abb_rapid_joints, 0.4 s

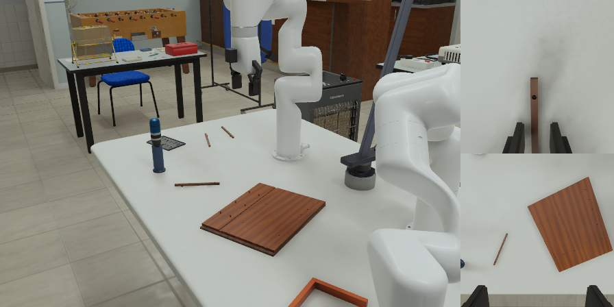R joints 57 -22 -18 115 -7 85 -140, 370 -127 362, 0 0 -100, 0 100 0, 89. L joints -9 45 -31 92 28 51 60, 565 665 30, -1 0 -100, 94 35 -1, 26. Camera 1018 978 688, -44 -81 -39, -88 48 -3
T_ROB_R: MoveAbsJ [56.6,-21.8,-18.4,115.3,-6.8,85.5,-140.1], vmax, fine, tool0;
T_ROB_R: g_MoveTo 89.0;
T_ROB_L: MoveAbsJ [-9.1,45.2,-30.5,92.0,27.6,50.6,60.2], vmax, fine, tool0;
T_ROB_L: g_MoveTo 26.0;

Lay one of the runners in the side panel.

T_ROB_L: MoveAbsJ [-9.0,45.4,-30.4,92.2,27.7,50.2,60.1], vmax, fine, tool0;
